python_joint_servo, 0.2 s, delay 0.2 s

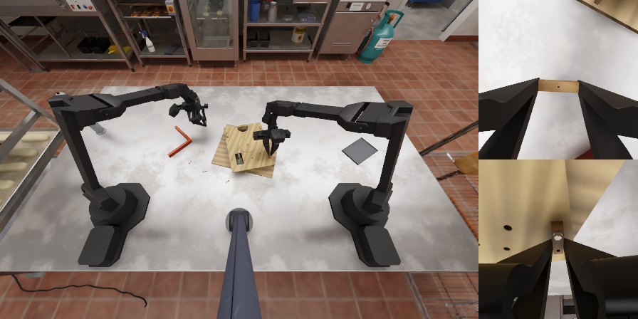R joints 47 30 86 20 88 37, 282 -136 812, -50 -4 -87, 8 -100 0, 8. L joints 31 28 85 14 58 -58, 469 175 812, 3 -26 -96, -99 -13 0, 33. Head 0 60. Camera -93 0 1412, 50 0 -87, 0 -100 0
right.servo_j([0.813, 0.518, 1.502, 0.342, 1.529, 0.649])
right.gripper.move(0.008)
left.servo_j([0.541, 0.484, 1.488, 0.245, 1.014, -1.010])
left.gripper.move(0.033)
head.move(0.001, 1.046)

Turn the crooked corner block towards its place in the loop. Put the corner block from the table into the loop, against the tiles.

right.servo_j([0.828, 0.533, 1.475, 0.307, 1.562, 0.586])
right.gripper.move(0.000)
left.gripper.move(0.023)
